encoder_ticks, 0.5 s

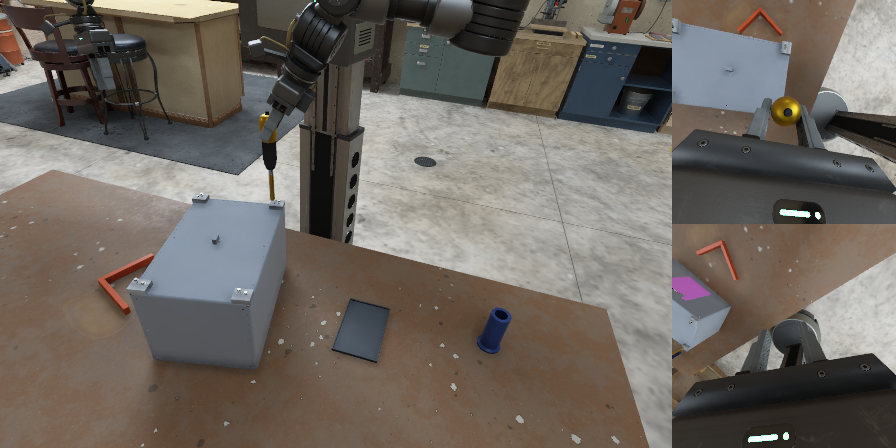R joints 108 59 -109 119 -69 7 -17, 470 -333 358, 11 21 -97, -19 -96 -23, 39. L joints 87 50 -81 124 -69 -1 96, 478 191 370, 17 -44 -88, -93 -37 0, 34. Torso joints 878. Base. Camera 1058 660 678, -72 -38 -58, -50 87 5
3279,2715,805,3404,1265,2129,1853,39,3041,2616,1122,3461,1268,2042,3141,34,878,0,0,2048

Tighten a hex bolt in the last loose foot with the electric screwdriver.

3279,2715,805,3405,1265,2129,1853,39,3041,2617,1122,3458,1267,2050,3128,0,878,0,0,2048
